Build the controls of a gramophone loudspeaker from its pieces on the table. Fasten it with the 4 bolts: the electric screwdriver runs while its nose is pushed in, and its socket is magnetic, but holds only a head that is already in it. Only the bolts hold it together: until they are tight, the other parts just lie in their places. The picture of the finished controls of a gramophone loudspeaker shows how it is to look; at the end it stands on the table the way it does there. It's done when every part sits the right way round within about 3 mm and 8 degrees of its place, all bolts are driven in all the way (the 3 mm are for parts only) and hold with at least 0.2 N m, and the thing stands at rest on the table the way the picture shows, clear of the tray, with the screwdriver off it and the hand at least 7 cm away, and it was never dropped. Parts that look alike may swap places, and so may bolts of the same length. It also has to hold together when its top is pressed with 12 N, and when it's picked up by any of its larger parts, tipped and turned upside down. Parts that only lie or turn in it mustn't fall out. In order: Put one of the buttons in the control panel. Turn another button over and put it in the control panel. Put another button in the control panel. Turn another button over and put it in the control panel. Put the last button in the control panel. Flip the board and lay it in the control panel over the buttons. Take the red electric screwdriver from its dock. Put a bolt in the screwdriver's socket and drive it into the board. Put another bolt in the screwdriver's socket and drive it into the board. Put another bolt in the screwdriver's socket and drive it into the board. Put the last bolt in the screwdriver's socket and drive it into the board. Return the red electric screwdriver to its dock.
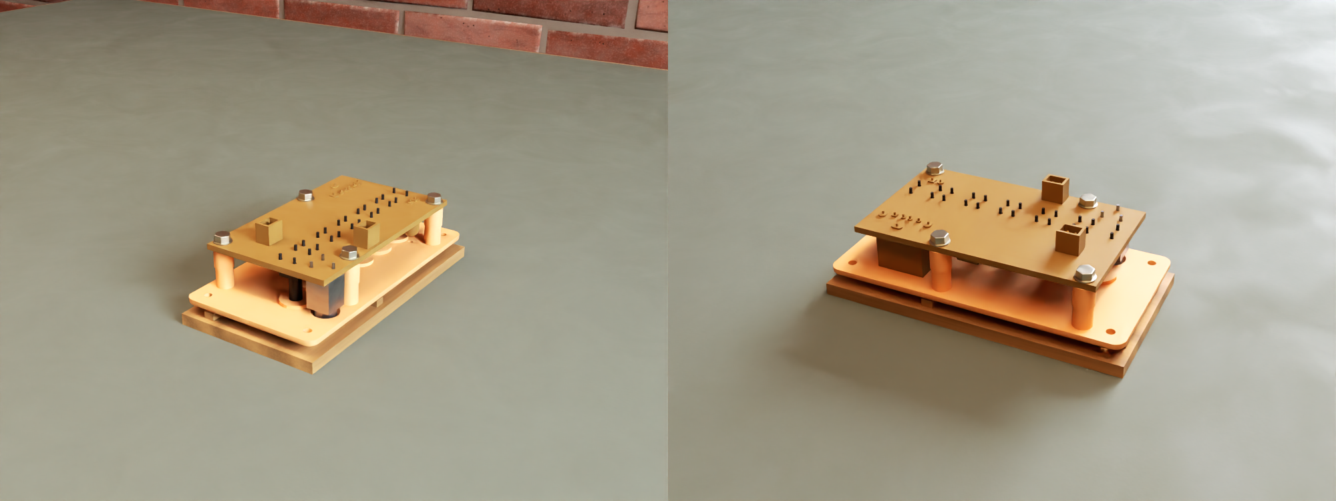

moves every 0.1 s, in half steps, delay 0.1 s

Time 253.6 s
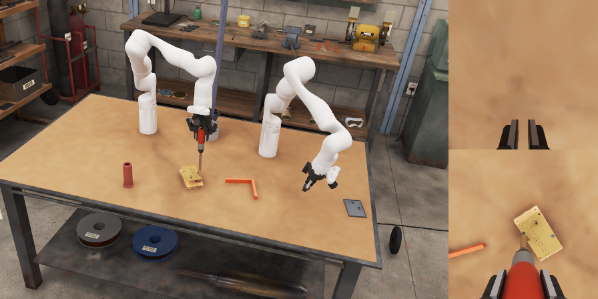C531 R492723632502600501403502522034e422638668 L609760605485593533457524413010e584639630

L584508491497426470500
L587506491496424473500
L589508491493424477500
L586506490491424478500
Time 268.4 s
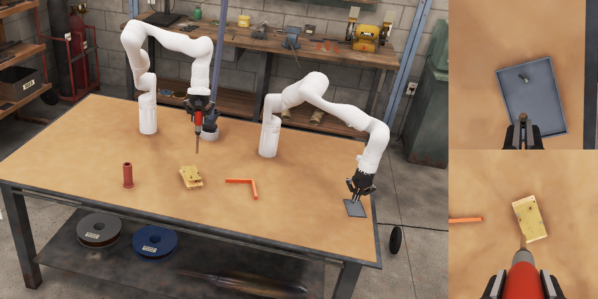C531 R487706644502600500400502497034e416629677 L660764601494600504594507465002e598650623

R492476524500488500500 L415462521502574523500e512440552
R496486515 L415466521501576524500e529438564
L415468521499574525500e534446566
L415468521497572526500
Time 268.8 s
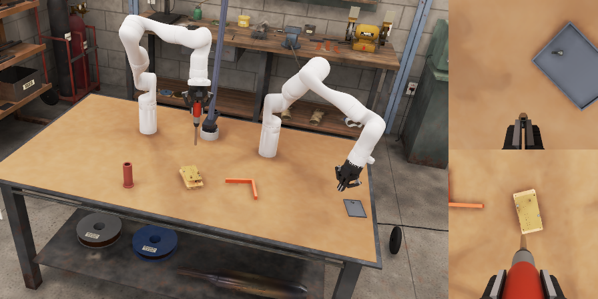C531 R485700650501600500401501488034e414626681 L642756606483598512560520423002e599638633

R500500500500498500500 L417474522495568527500
L418478519493566528500
R500498500500500500500 L420480518492564528500
L421480520491564531500
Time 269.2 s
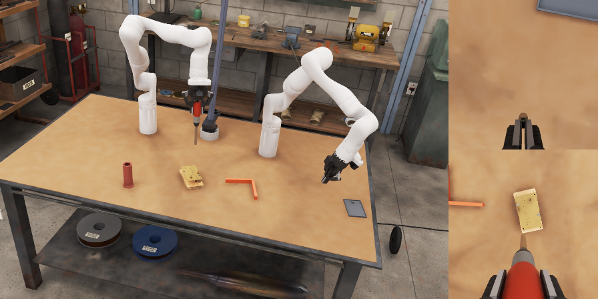C531 R485700650501600500401501487034e414626681 L624751610473594520509523403002e601631641

L424482521491562531500
L422484522487560533500
L420482523485558534500
L422484522483558535500
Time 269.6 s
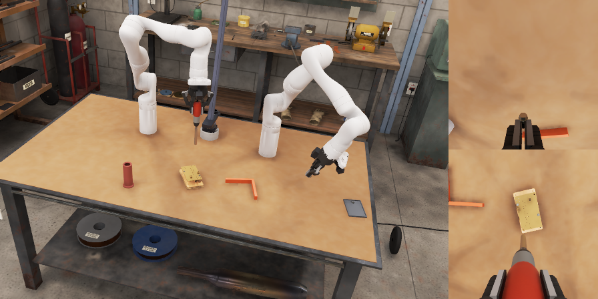C531 R485700650501600500401501487034e414626681 L607747615463589528460512409002e602629645

L418486524483556535500
L420488523482556535500
L420490523481554538500e518500509
L421490520477552540500
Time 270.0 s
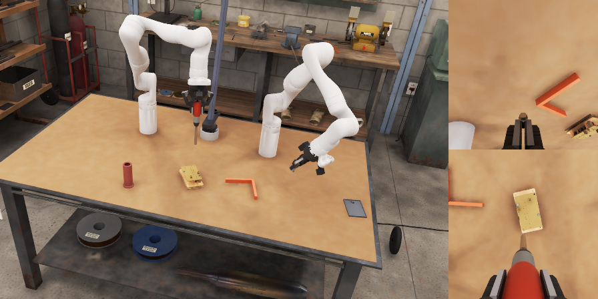C531 R485700650501600500401501487034e414626681 L590744620455582535426487434002e602627647

L421492520477550540500
L421494520475550541500
L420494523474550543500
L419494521474546543500
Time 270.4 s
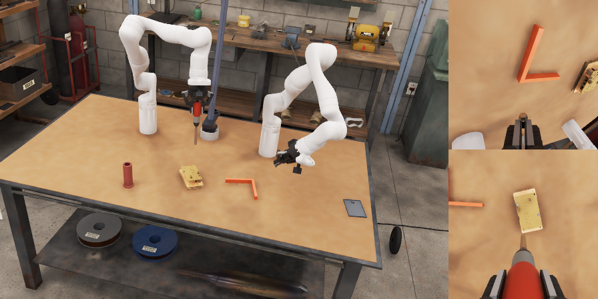C531 R485700650501600500401501487034e414626681 L573742624447574541415455471002e606628648

L421496520473544542500
L425498520472542543500
L425498519471542545500
L424498517469540546500
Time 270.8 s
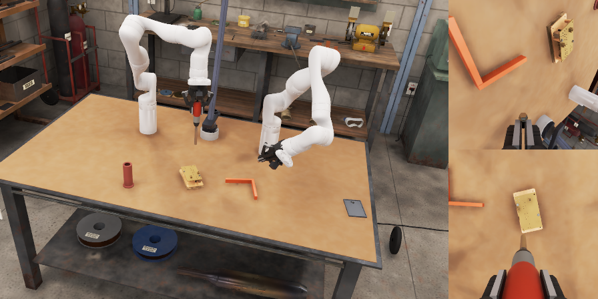C531 R485700650501600500401501487034e414626681 L556741629440565546431429511002e609631645

L422500518467538547500
L425500519467536547500
L425502520467534547500
L425504523465532548500e543558468
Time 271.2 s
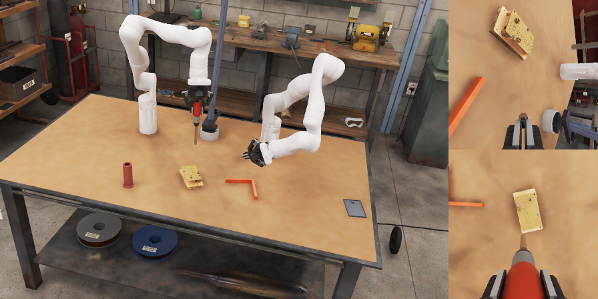C531 R485700650501600500401501487034e414626681 L540741633434555551466417545002e614638639

L424506521464530550500e567584463
L424508521464530550500e576610459
L424510521461528552500e576636455
L421512520458526556500e564656454
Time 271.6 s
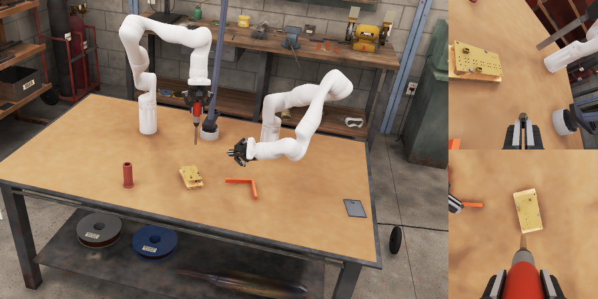C531 R485700650501600500401501487034e414626681 L524742638429544555509428569002e625655631

L418514519458524556500e535654452
L417520522458524556500
L418524524460520555500
L419526526463516549500
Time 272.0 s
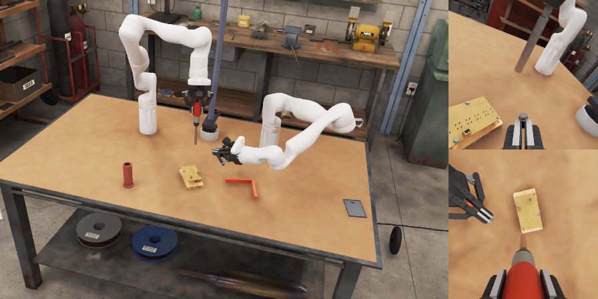C531 R485700650501600500401501487034e414626681 L506745642425531558547464580002e633686621

L428524526471512536500
L443520525480508523500
L462514518489504514500
L478508515
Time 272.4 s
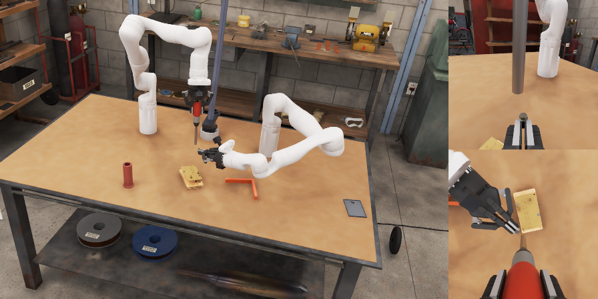C531 R485700650501600500401501487034e414626681 L491750647423522560561497579002e626707614

L488504508
hold
L499500503
hold
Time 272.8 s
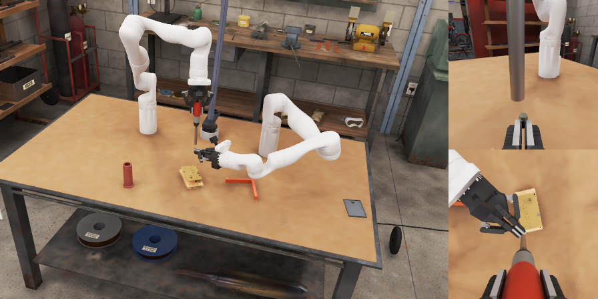C531 R485700650501600500401501487034e414626681 L488751650423521561562501578002e623710612

hold
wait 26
R500502500
R501506502
R500512504
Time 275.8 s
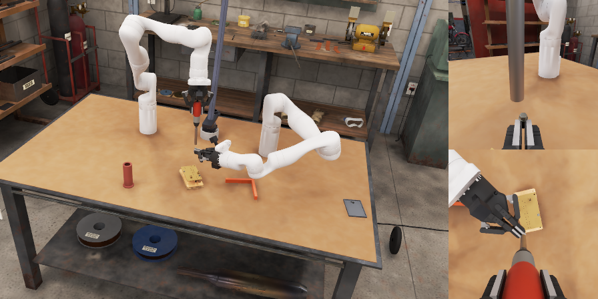C531 R485700650501600500401501487034e414626681 L488751650423521560562500579002e623710612

R499516507
R499516507
R500514504
R499510503
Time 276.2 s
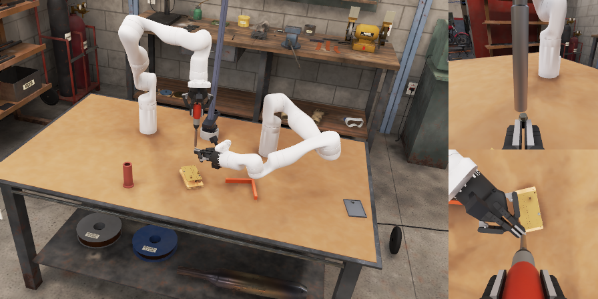C531 R485704651501600500401501487034e413627681 L488751650423521560562500579002e623710612

R500508500
R501504502
R501502502
R501502502500508500500
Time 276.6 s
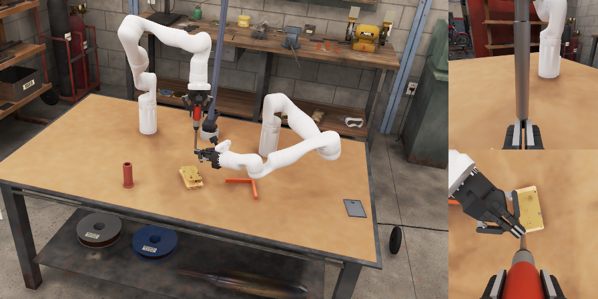C531 R485706651501600500401501487034e413627680 L488751650423521560562500579002e623710612

R500502500500524500500
R500502500500536500500
R500500500502540499500
R500500500499538498500
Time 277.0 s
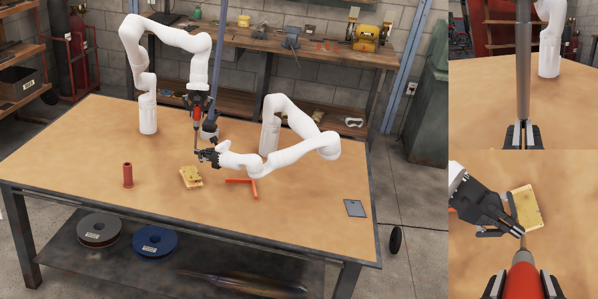C531 R485706652501600500400501503034e414626682 L488751650423521560562500579002e623710612

R500498500499538498500
R501496502500538500500
R500496500500540500500
R500496500500540500500
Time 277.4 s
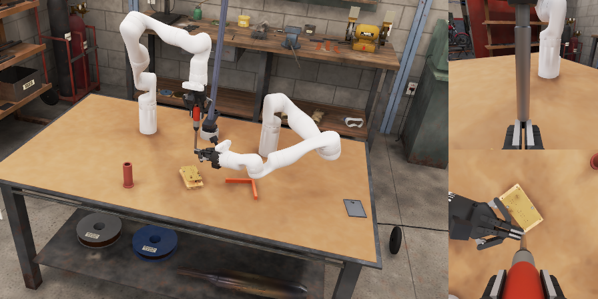C531 R485706652501600500405501531034e415623685 L488751650423521560562500579002e623710612

R500498500499538498500
R502498499499538498500
R502498499500538500500
R500498500500538500500 L500500500
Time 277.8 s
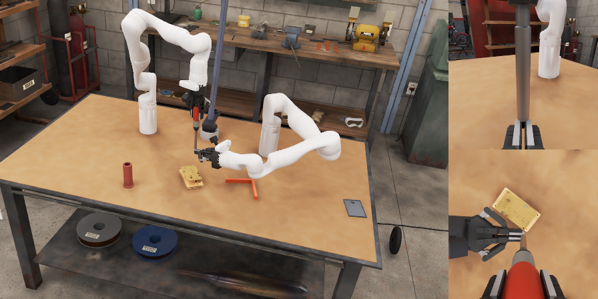C531 R485706652501600500418501557034e416621688 L488751650423521560562500579002e623710612

R500496500499540498500e500494509
R500496500499540498500
R500498500499538498500
hold
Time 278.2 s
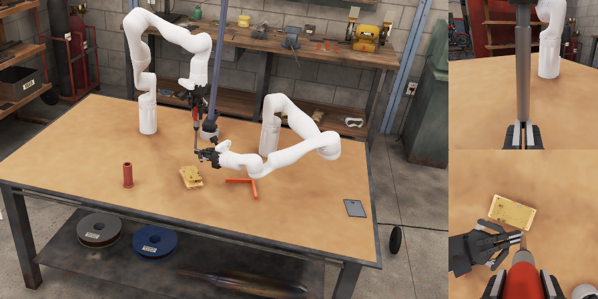C531 R486706652501600500438501579034e417620690 L488751650423521561562500579002e623710612

R500498500500492500500
R499498498500470500500
R499498498502462499500
R500498500500464500500
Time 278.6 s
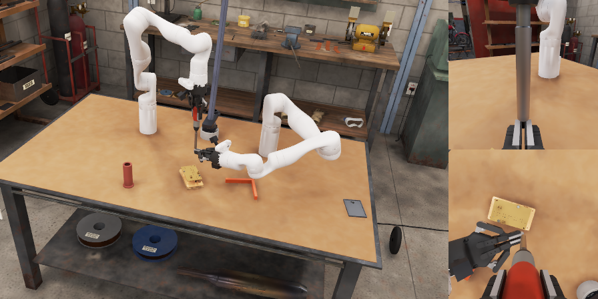C531 R486706652501600499438501578034e417620690 L488751650423521560562500579002e623710612

R500498500500466500500
R501498502500474500500
hold
R500498500
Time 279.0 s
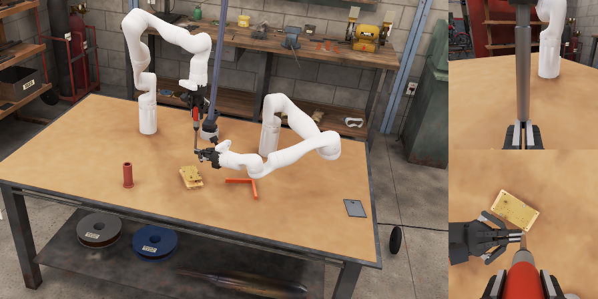C531 R485706652501600500421501561034e416621688 L488751650423521560562500579002e623710612

hold
hold
R500498500500498500500
hold
hold
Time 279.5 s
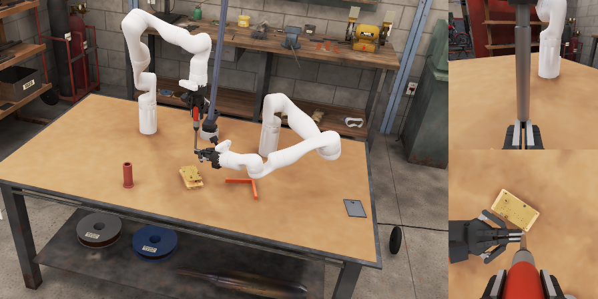C531 R485706652501600500420501560034e416621688 L488751650423521560562500579002e623710612

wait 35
L500500500500500500514
hold
hold
hold
hold
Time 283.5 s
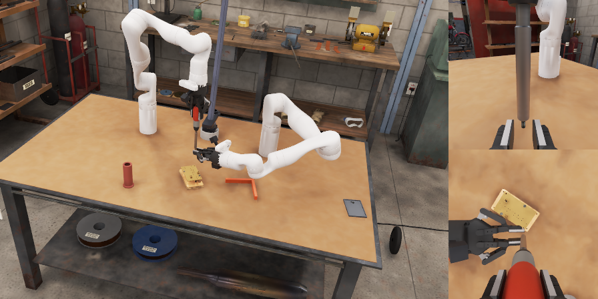C531 R485706652501600500420501560034e416622688 L488751650423521560562500579020e623710612

L501502497
L504504494499500498500
L504512489495500494500
L504520485489500487488
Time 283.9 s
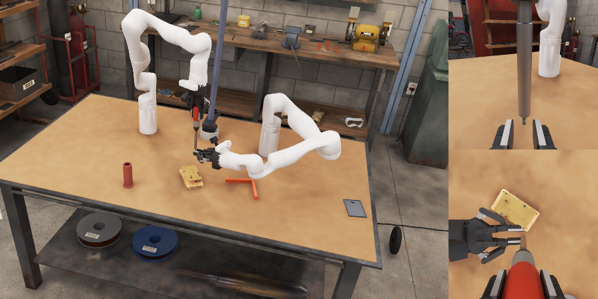C531 R485706652501600500420501560034e416622688 L488751649423522560562500579020e624710612

R500502500500498500500 L504532480488500484500
R500508500500494500500 L506540480488500484500
R500520500500488500500 L503546483489500486500
R499532498500480500500 L500546487489500487500
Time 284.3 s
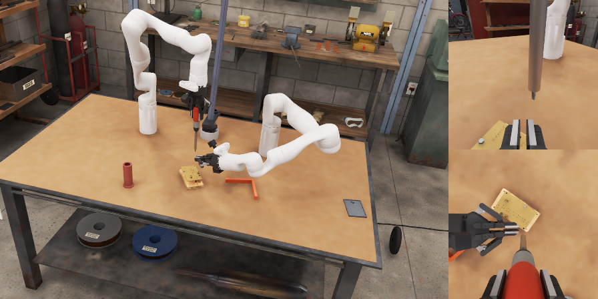C531 R485708652501600500418501557034e416622687 L489758645426535558562500579006e620701611

R500546500500472500500 L501542493491500491500
R498556501500464500500 L500534496
R501556502500464500500 L501526502
R500548500500470500500 L501520502499500498500
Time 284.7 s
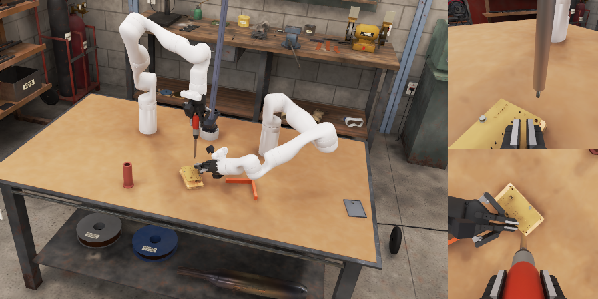C531 R485718652501600500407501537034e415625683 L489767643428542556562501579006e617700610

R500534500502476499500 L500512500
R501522502502484499500 L498508501
R500510500499492498500
hold
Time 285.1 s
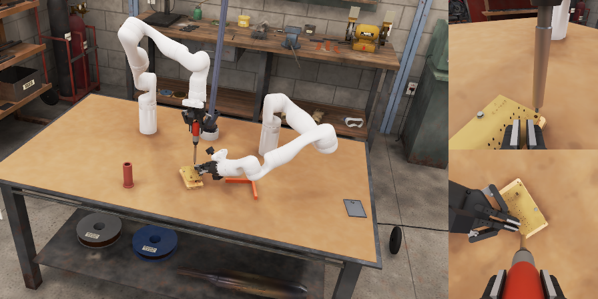C531 R485725652501600501403501523034e414628678 L489768644429542556562501578006e617701610

hold
hold
L500508500
hold
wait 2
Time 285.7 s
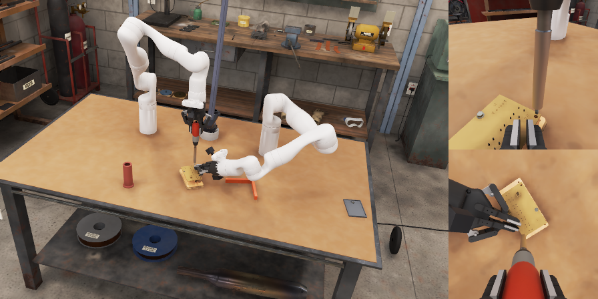C531 R485726652502600500402502522034e413628678 L489768644429542556562501578006e617701610

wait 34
R500500500
R500504500
R500506500
R500506500
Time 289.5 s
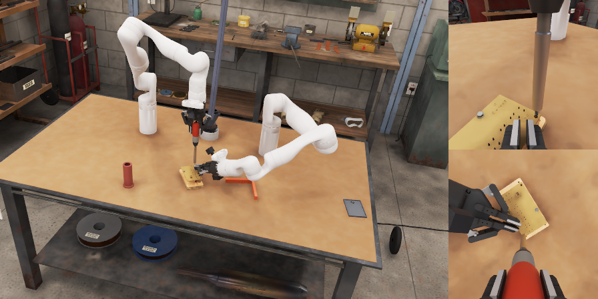C531 R485726652502600500403502522034e413628678 L489768644428542556562501578006e617701610

R500504500
hold
R500500500
R501500502
hold
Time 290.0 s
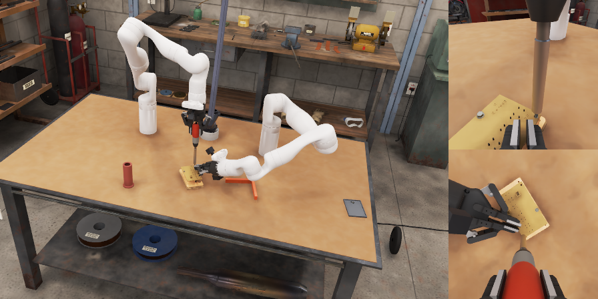C531 R485727652502600500403502522034e413629678 L489768644428542556562501578006e617701610

R499500503
R496500502
R495500498
R500500496
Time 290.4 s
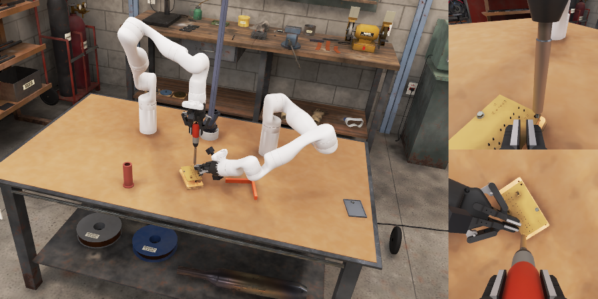C531 R485727652502600500402502522034e413628678 L489768644428542556562501578006e617701610

R505500496
R504500500
R502498504
hold
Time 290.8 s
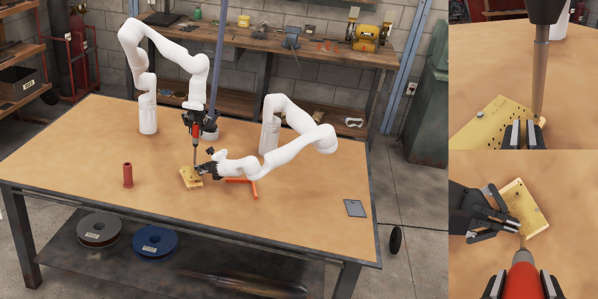C531 R485728652501600501402501522034e414629677 L489768644428542556562501578006e617701610

R496496502
R497498499
R498498496
R503500496
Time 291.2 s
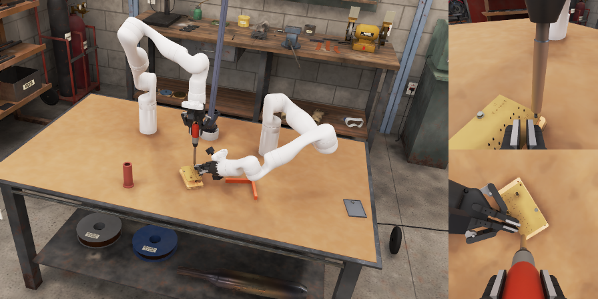C531 R485727652502600500403502522034e413628678 L489768644428542556562501578006e617701610

R504500500
R503502501
R501502502
R498502501
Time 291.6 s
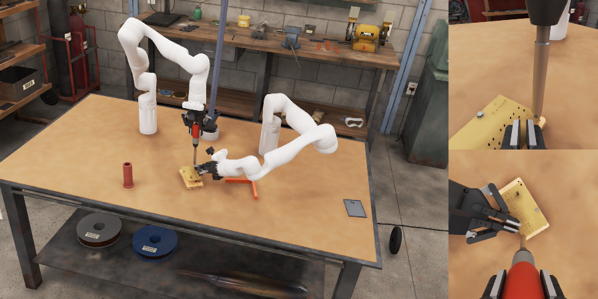C531 R485728652501600500402501522034e414629678 L489768644428542556562501578006e617701610

hold
hold
hold
hold
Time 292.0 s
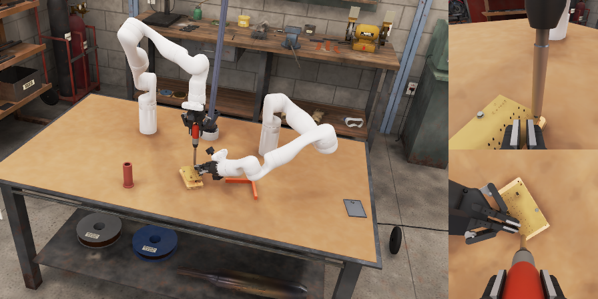C531 R485728652502600500403501522034e413629678 L489768644428542556562501578006e617701610

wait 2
R500500500
R500504500
R500510500
R500512500
R500512500
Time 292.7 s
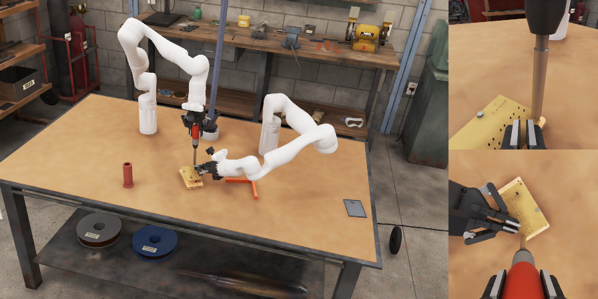C531 R485729652502600500402501522034e413629677 L489768644428542556562501578006e617701610

R500516500
hold
R499512498
R500514500
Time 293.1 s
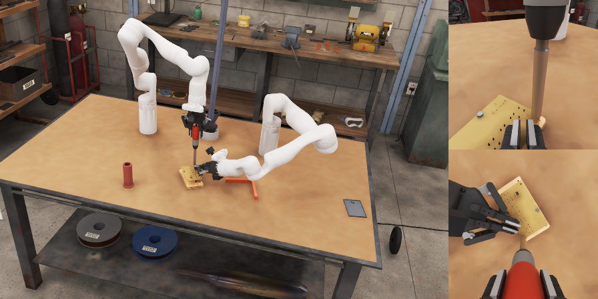C531 R485730652501600500402501522034e414629677 L489768644428542556562501578006e617701610

R500514500
R500516500
R500516500
R500518500
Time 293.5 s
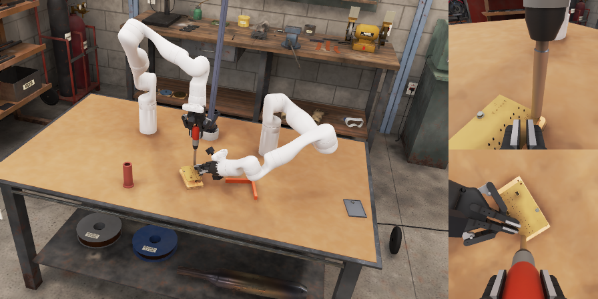C531 R485730652501600500402501522034e414630677 L489768644428542556562501578006e617701610

hold
R500520500
R500520500
hold
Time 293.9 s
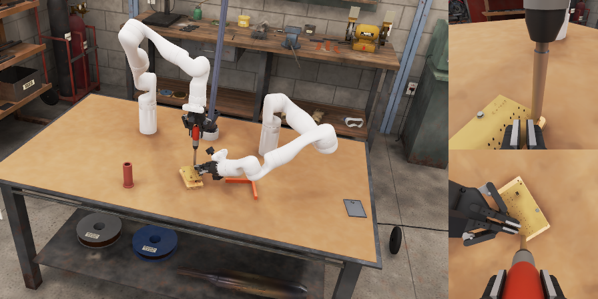C531 R485731652501600501402501522034e414630676 L489768644428542556562501578006e617701610

hold
hold
hold
hold
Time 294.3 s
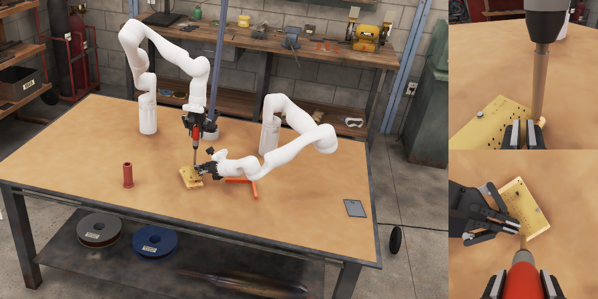C531 R485731652501600500402501522034e414630676 L489768644429542556562501578006e617701610

hold
hold
hold
hold
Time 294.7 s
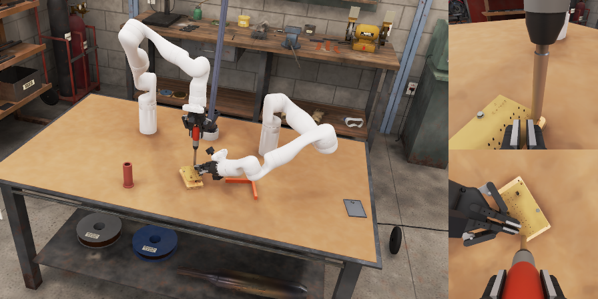C531 R485731652501600500402501522034e414630676 L489768644429542556562501578006e617701610

hold
hold
hold
R498514501
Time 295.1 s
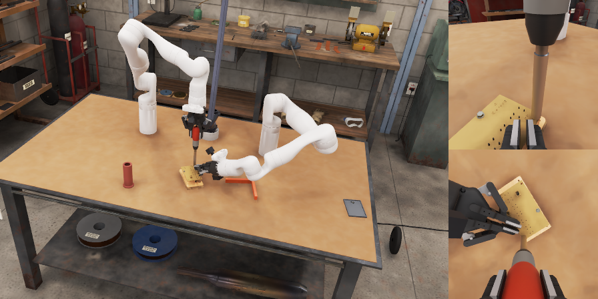C531 R485731652501600500402501522034e414630676 L489768644428542556562501579006e617701610

hold
hold
hold
hold
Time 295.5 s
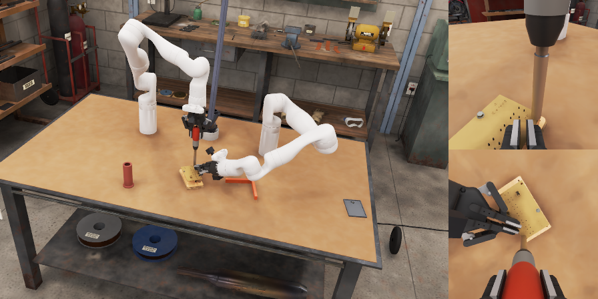C531 R485731652501600500402501522034e414630676 L489768644428542556562501578006e617701610

hold
hold
hold
R498506501
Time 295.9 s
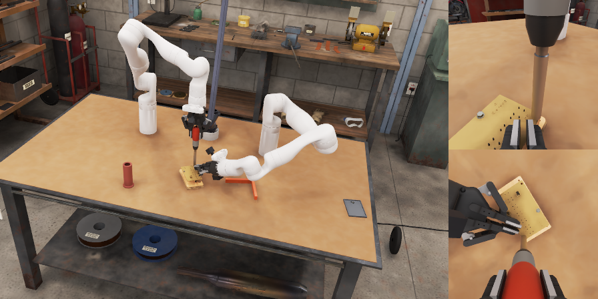C531 R485731652501600500402501522034e414630676 L489768644428542556562501578006e617701610

R498500501
R500492500
R499486498
R497478499
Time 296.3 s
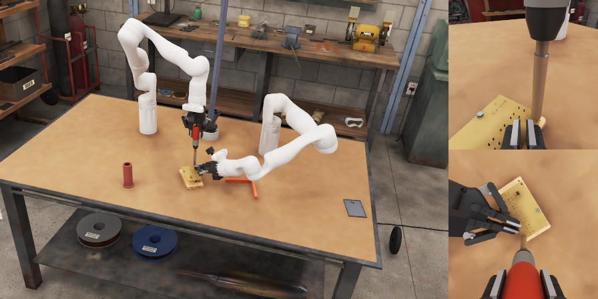C531 R485730652502600500402502522034e414629677 L489768644428542556562501578006e617701610

R498468501
R498472501e497498504
R500476500
R502482499
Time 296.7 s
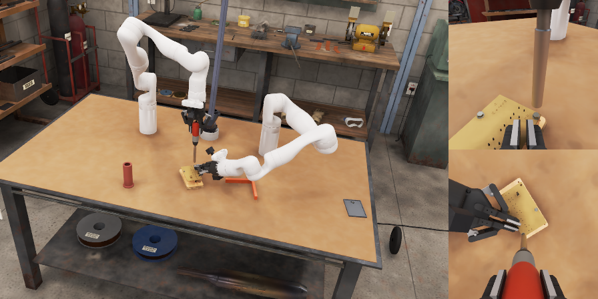C531 R485725652502600500403502522034e413628678 L489768644428542556562501578006e617701610

R501488502
hold
hold
hold
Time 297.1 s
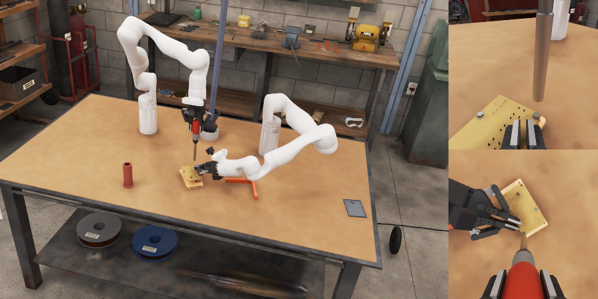C531 R485723652502600500402502522034e413628679 L489768644428542556562501578006e617701610

hold
R500498500
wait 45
L499506498
L501500497
L506490495
L514476493501498497500
L525466492505496493500
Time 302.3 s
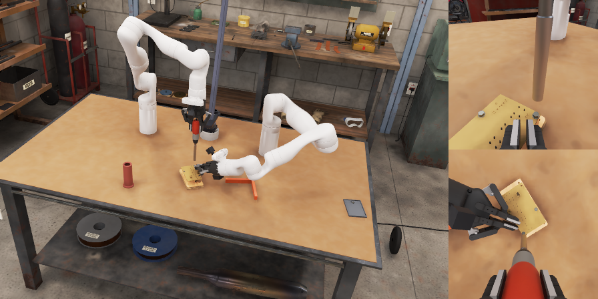C531 R485723652502600500402502522034e413628679 L490767643429542556562500579006e617700610

L541462489509494487500
L561464484513490481504
L576472483518486473500
L591482481525484468500
